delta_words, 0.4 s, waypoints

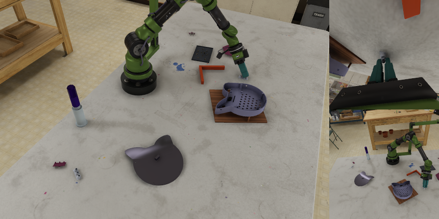R 410 788 1054, 43 80 -41, 26 32 91, 11. Camera 811, 1 70 71, 100 -1 0

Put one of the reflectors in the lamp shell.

R up 6 tipaway 0 close 3
